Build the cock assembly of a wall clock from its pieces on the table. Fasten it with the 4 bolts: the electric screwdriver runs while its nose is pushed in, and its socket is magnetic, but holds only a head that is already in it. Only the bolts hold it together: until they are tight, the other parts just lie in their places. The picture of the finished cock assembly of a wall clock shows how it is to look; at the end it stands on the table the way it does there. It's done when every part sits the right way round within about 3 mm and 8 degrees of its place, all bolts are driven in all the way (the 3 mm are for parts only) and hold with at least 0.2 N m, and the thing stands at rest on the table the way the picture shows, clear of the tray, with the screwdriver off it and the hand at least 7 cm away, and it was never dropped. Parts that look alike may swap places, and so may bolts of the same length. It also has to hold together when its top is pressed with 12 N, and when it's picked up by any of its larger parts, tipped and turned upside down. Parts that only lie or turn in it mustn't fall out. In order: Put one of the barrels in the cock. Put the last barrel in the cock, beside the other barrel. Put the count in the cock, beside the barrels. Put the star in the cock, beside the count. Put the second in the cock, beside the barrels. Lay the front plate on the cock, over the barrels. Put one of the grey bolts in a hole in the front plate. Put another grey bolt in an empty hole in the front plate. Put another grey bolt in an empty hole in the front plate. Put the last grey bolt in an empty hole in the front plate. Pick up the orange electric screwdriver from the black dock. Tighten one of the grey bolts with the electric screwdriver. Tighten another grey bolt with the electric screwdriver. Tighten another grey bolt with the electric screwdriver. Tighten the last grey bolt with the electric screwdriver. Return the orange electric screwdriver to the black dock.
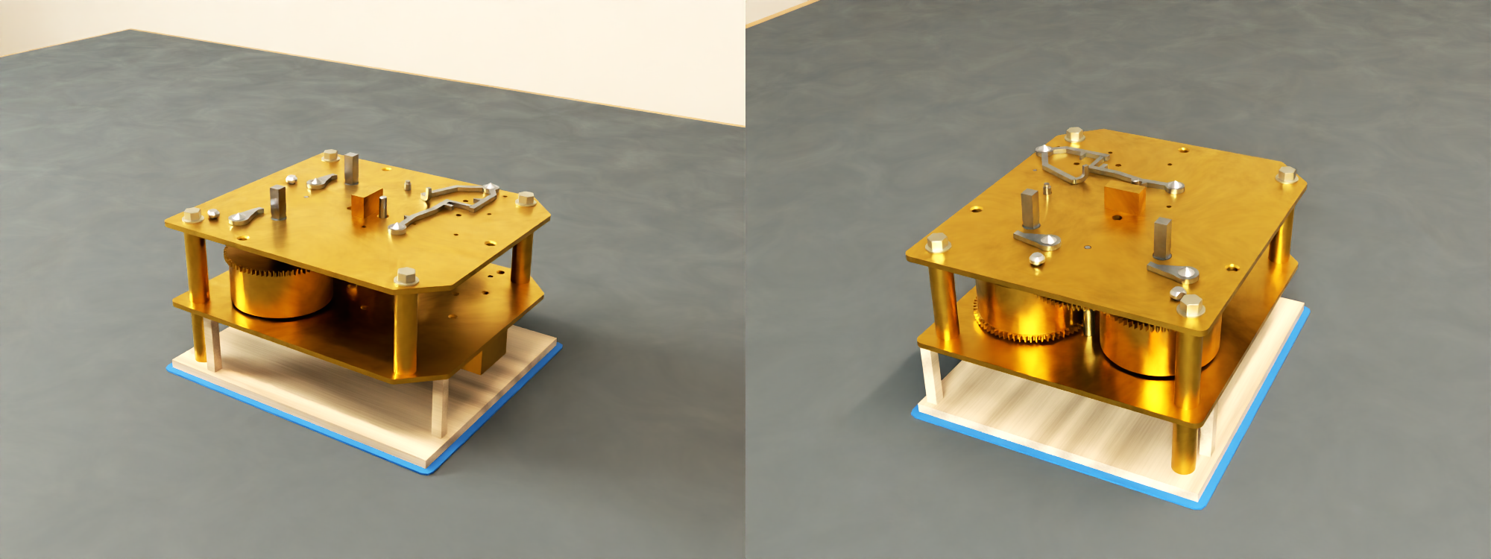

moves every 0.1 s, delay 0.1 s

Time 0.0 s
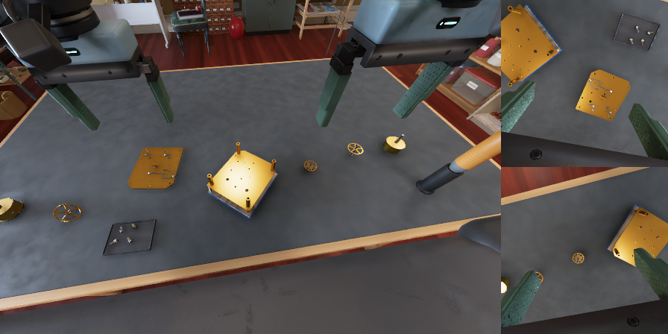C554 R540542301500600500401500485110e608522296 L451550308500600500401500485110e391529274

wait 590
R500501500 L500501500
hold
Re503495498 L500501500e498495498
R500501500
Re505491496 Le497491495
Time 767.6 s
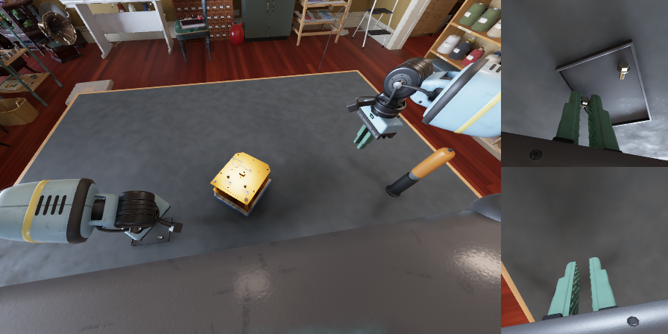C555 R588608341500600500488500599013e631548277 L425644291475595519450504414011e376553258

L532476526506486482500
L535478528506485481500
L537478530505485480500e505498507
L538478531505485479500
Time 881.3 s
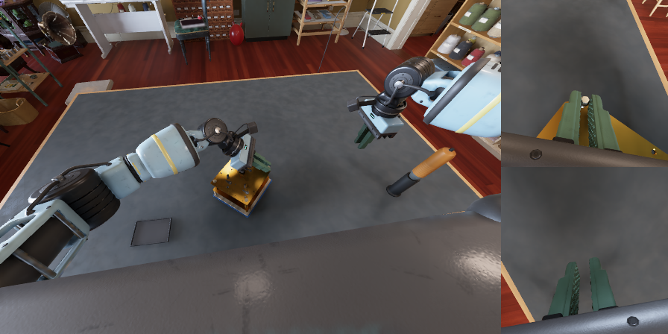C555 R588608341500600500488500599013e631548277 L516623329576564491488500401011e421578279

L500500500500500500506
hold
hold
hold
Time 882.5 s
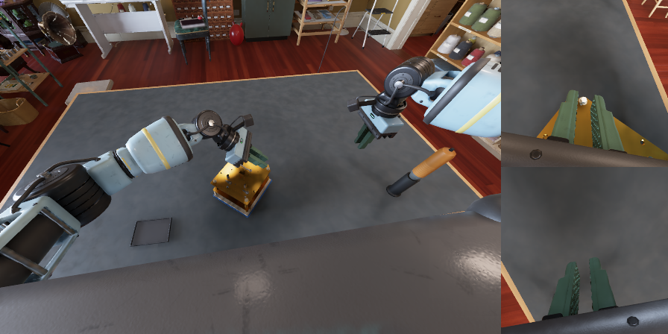C555 R588608341500600500488500599013e631548277 L513616329576564491488500401017e417575279

L498497500
L499499500
hold
hold
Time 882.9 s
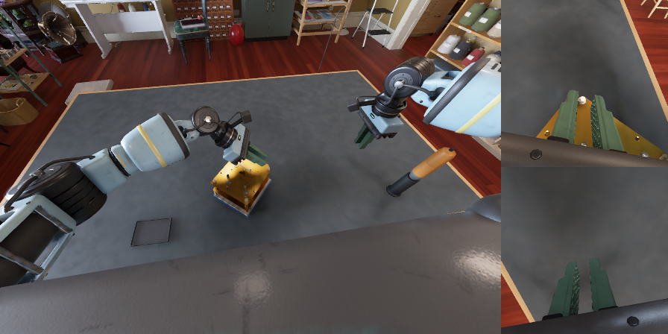C555 R588608341500600500488500599013e631548277 L512614329576564491488500401017e416574279

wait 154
R500500500500500500504
R503498499 L495500499500500501500
R507495497500500500513 L488499498500500503500
R514488494 L477499496501500505500
R520482491500500500515 L467498494501500507500e475486495
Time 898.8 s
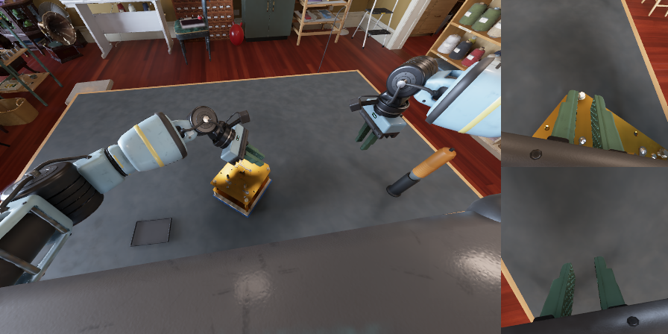C555 R589607340500600500488500599029e631548275 L509614329575565491488500401017e414573279

R527477488 L457498494501500510500
R530474486500500500513 L452497494501500511500
R533474486 L449500492501500512500
R533473487500500500505 L448500492501500512500
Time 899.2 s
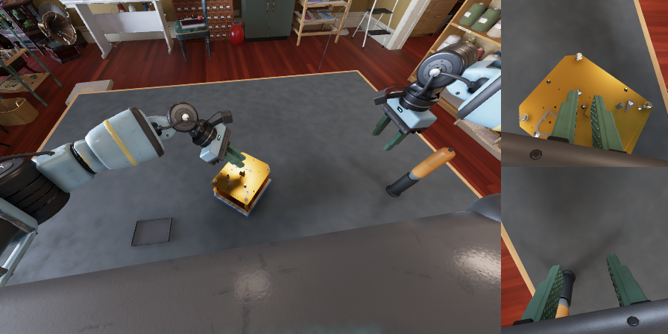C555 R600598336500600500488500599056e637545268 L492613326566575492488500401017e402567276

R533475486 L448500492501500512500
R533477485 L449498491501501512500
R534482485499500500500 L449496491501501511500
R535487485 L448496491501500511500e475482483
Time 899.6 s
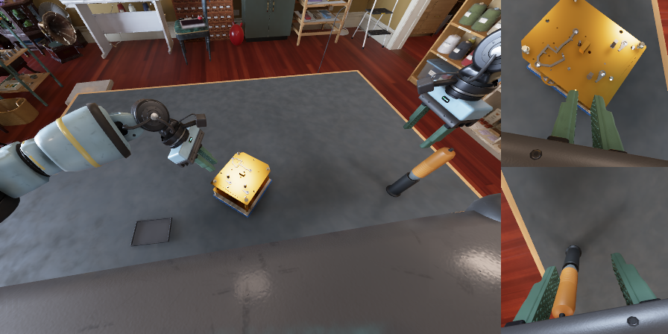C555 R615587330500600501488499599061e642542258 L470613323552585494488500401017e390561269

R535493486 L448498491501500512500
R532497488500500500504 L448497491501500512500
R524500491 L448498492501500512500
R514501494500500500497 L448496493501500512500
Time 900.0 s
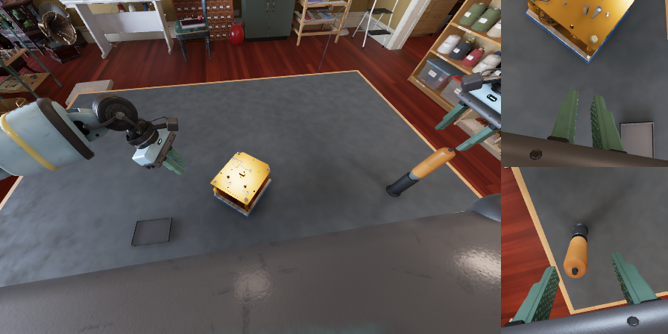C555 R629584324500600500488500599065e645541249 L447611319536593496488500401017e379554261

R506501497 L448496492501500512500
L448496491501500512500
L448496491501500512500
L449497491501500511500e486489480
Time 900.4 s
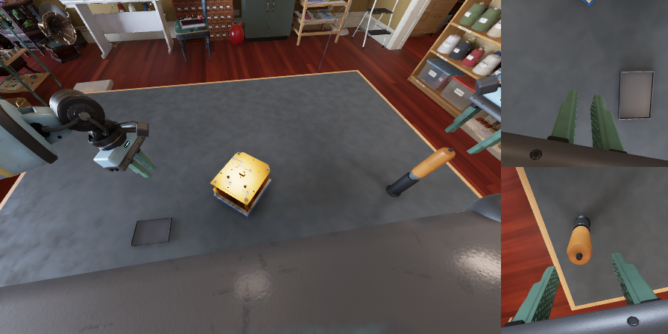C555 R633584322499600500487500599062e646541247 L425610315519598498488500401017e371550252

R500500500 L453497492501500510500
L460497493501500510500
L471497495501500507500
L482499498500500504500
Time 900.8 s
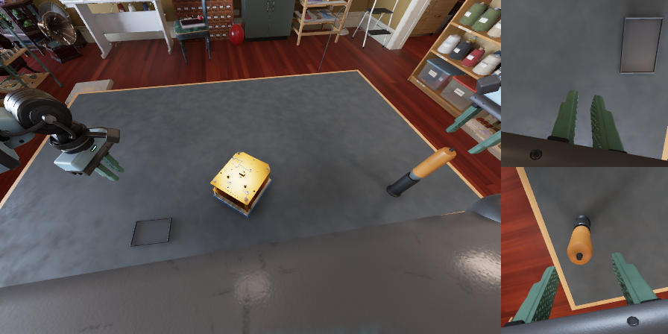C555 R633583322500600500488500599062e646540246 L405608311504600500488500401017e366546244

L492500500
L498500500500500501500
hold
hold
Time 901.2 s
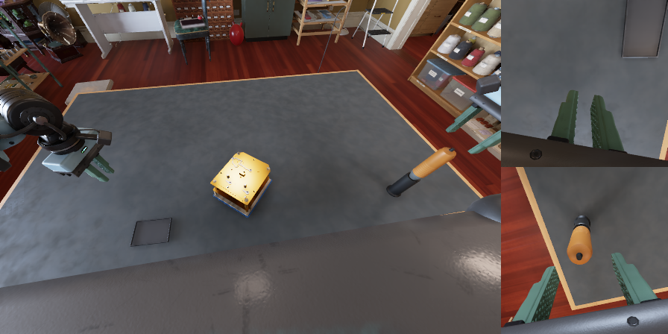C555 R633583322500600500488500599062e646540246 L400608311500600500488500401017e365545242

hold
hold
L500500500
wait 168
R500503500
R500507499500500500503
R500515498
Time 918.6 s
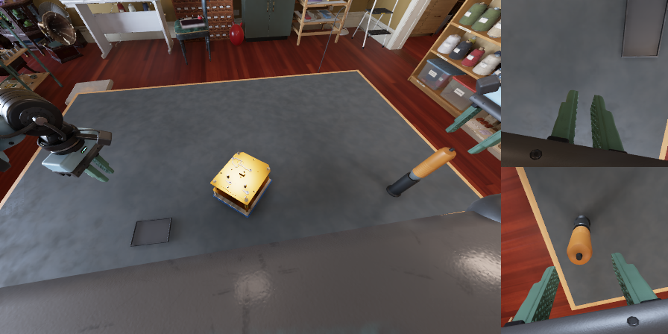C555 R633584322499600500488500599062e646540246 L400607311500600500488500401017e365545242

R500522498500500500495
R499526498
R499529497
R499529497
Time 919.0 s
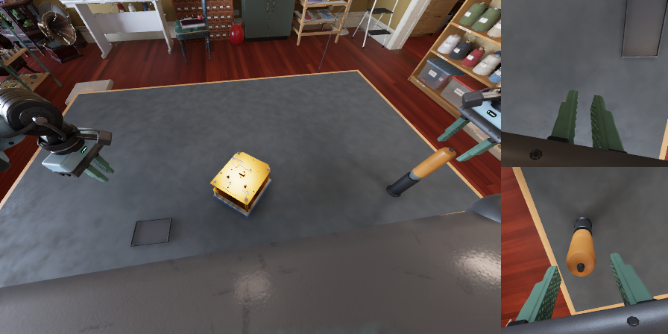C555 R633592321500600500488500599057e646541245 L400607311500600500488500401017e365545242

R499527497
R499522499
R499517500500500500503
R500511501
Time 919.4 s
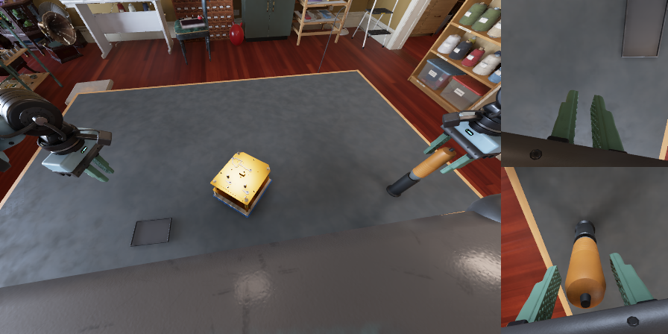C555 R633604320500600500488500599057e646542244 L400607311500600500488500401017e365545242

R501507500500500500495
hold
hold
R500500501500500500460
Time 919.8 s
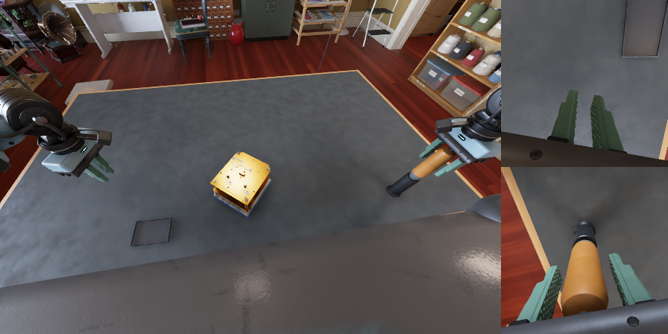C555 R633607320500600500488500599055e646542245 L400607311500600500488500401017e365545242

R500500501500500500460
R500500500500500500460
R500500500500500500490
R500500500500500500490
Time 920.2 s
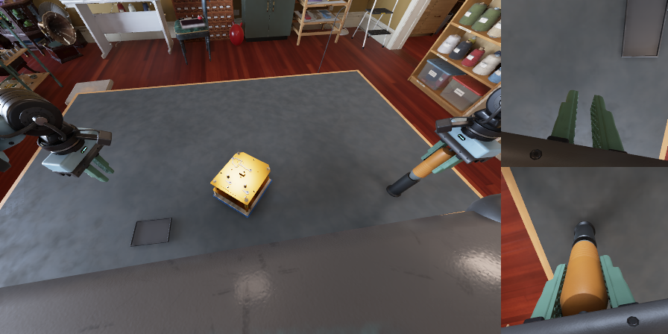C555 R633607320500600500488500599036e646542245 L400607311500600500488500401017e365545242

R499498500500500500490
R499494499
R499487499
R500480500
R501475500
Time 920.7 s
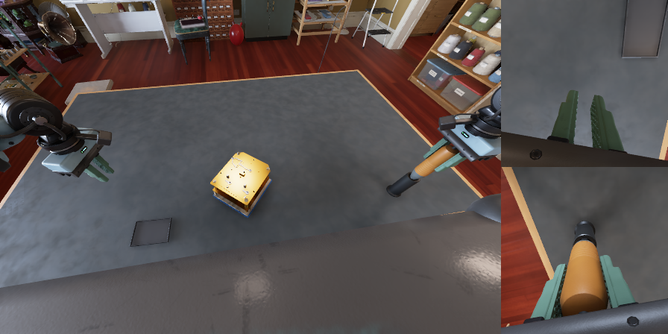C555 R633600327500600500487500599036e648538252 L401604317500600500489500401017e367542248

R501474500
R500474500
R500474500
R500474501
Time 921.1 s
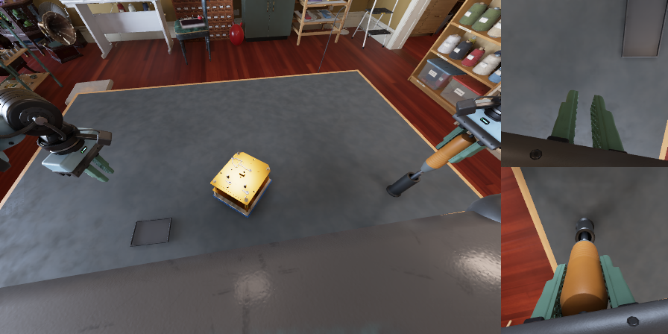C555 R634590327499600500487500599036e648538251 L401604317500600500489500401017e367542248

R499474501
R499475500
R499476499
R499480499
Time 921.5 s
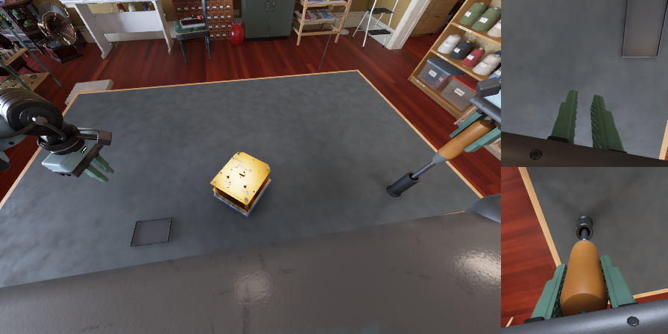C555 R634579327500600500487500599036e648537252 L401604317500600500489500401017e367542248

R499486500
R499493501
hold
R500498500
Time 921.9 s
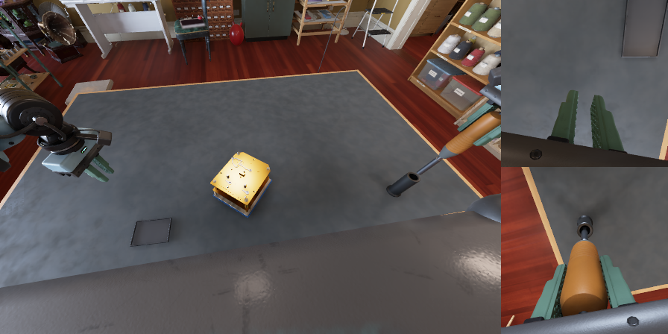C555 R632578320500600500487500599036e646540246 L400607311500600500488500401017e365545242

hold
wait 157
R496499500
R490499501
R479498502
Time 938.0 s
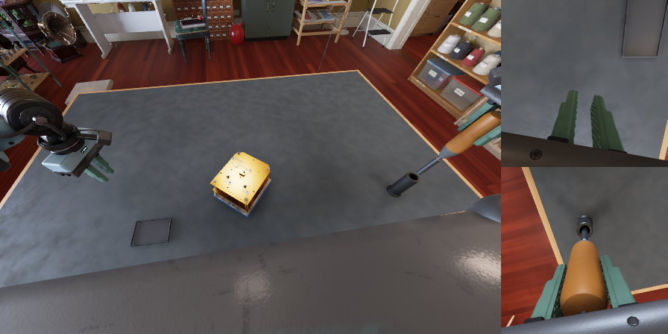C555 R633575327500600500487500599036e647537253 L401604317500600500489500401017e367542248

R468498502
R459498504
R453497505
R451497505
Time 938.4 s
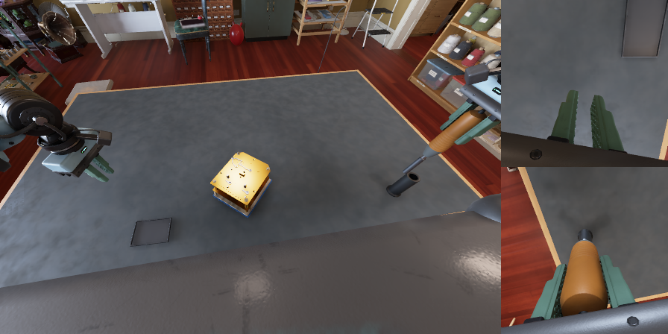C555 R619578321500600500487500599036e644541251 L400607311500600500488500401017e365545242

R451497504
R452497503
R451498503
R451498503e485500529
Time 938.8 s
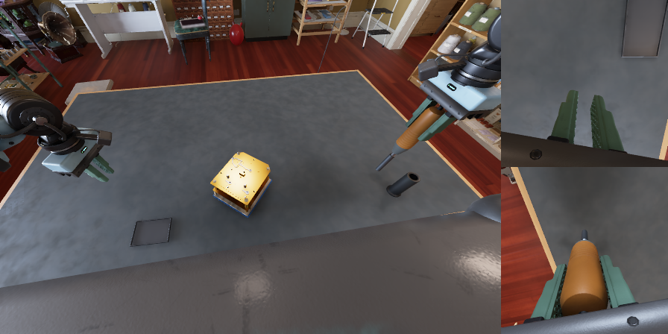C555 R599574330500600500487500599036e642539269 L401604317500600500489500401017e367542248

R451497502
R451495503
R450495504
R450498504
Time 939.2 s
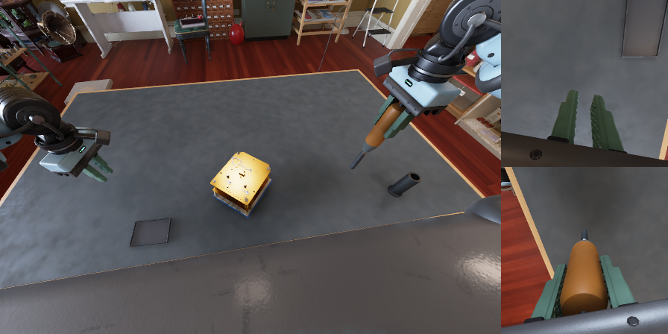C555 R578572330500600500487500599036e634538281 L401603316500600500489500401017e367541247

R450498502e472496530
R451498502e471489527
R452497503
R451498504e466491526
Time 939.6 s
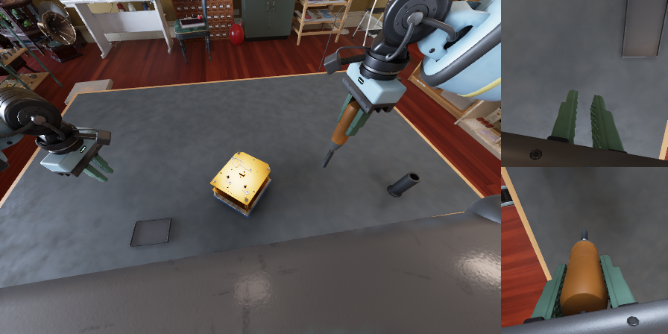C555 R557572332500600499487501599036e621537295 L401603316500600500489500401017e367541247

R451499504e464487524
R451497504
R451497503
R455499503
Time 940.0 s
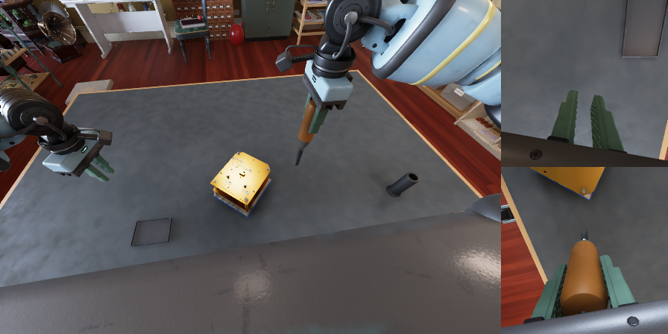C555 R534575327500600499488501599036e604537299 L400608311500600500488500401017e365545242

R460498503e466494514
R471498503
R482498501
R492496501501500500500
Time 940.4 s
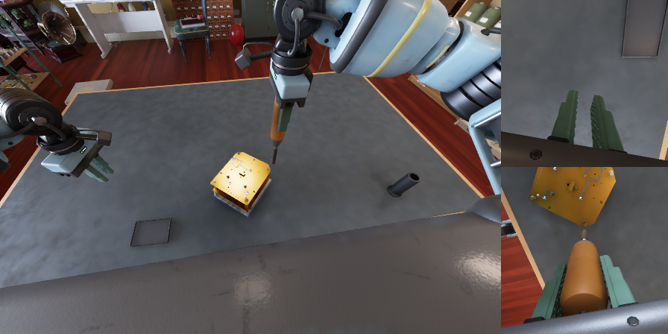C555 R519571334500600499487501599036e591531312 L401604316500600500489500401017e367542248

hold
hold
hold
hold
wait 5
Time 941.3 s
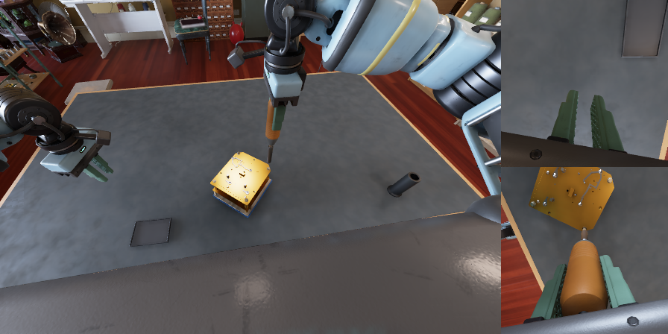C555 R517571335500600500487500599036e589530312 L401603316500600500489500401017e367542248

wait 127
R500500499
R500506499
R501512499
R502514499
R501513499
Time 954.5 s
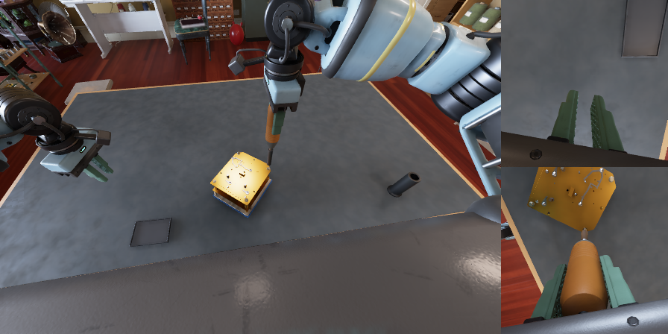C555 R517574334500600500487500599036e589532312 L401603316500600500489500401017e367542248

R500511499
R500509500
R500508500
R500508500
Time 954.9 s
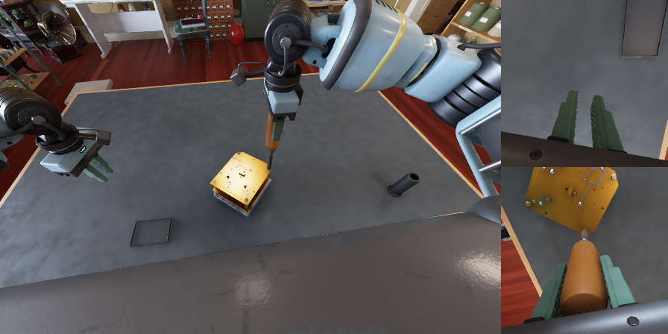C555 R517580334500600500487500599036e590535312 L401603316500600500489500401017e367542247

R500508500
R500508500
R500505500
hold
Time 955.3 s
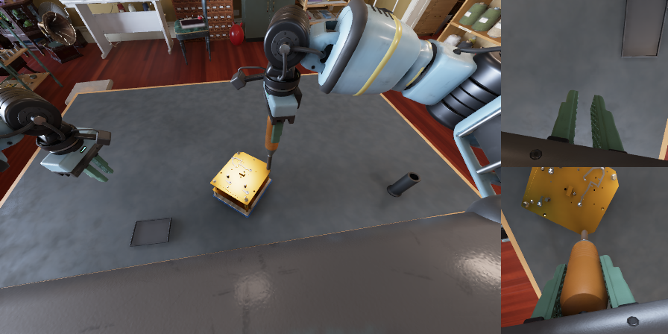C555 R517581335500600500487500599036e590536313 L401603316500600500489500401017e367542248

hold
hold
hold
R500504500
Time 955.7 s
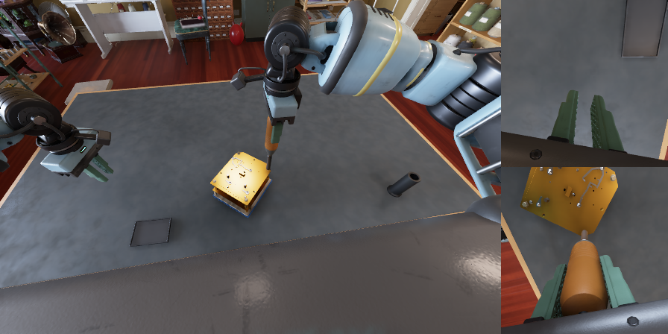C555 R517581335500600501487499599036e590536312 L401603316500600500489500401017e367542248

R499504501
R498504502
R497503503
R496503504
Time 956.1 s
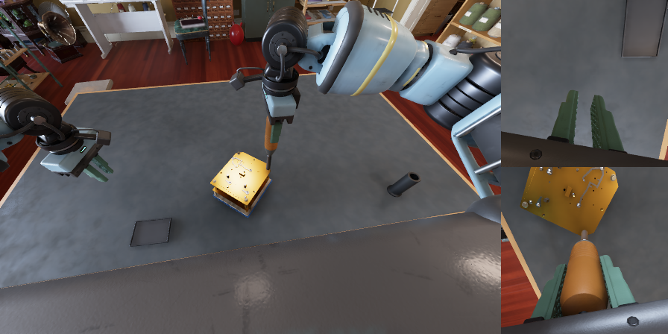C555 R516582335501600499487501599036e589536313 L401603316500600500489500401017e367542248

R496504504
R496504504
hold
hold
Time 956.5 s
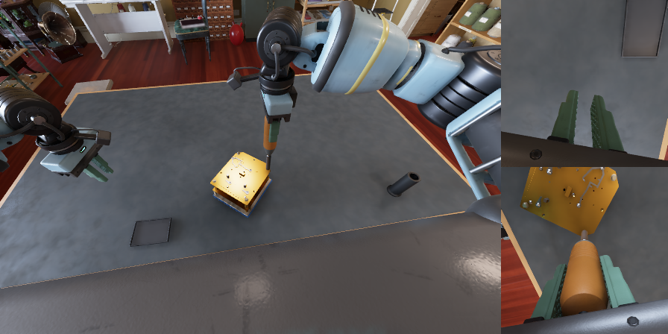C555 R516582336503600498487503599036e587536313 L401603316500600500489500401017e367542248

R499503501
R500503499
R501503499
R501503499
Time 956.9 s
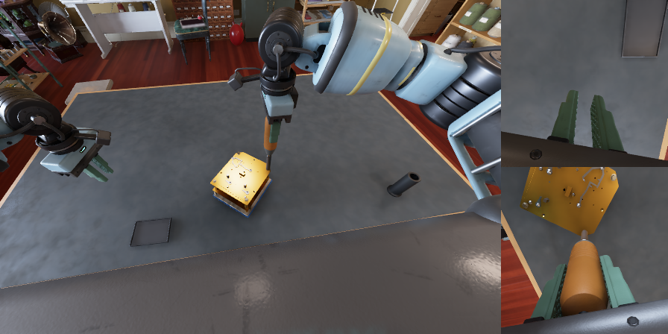C555 R516582336502600499487501599036e588536313 L401603316500600500489500401017e367542248

R501503499
R500504499
hold
hold
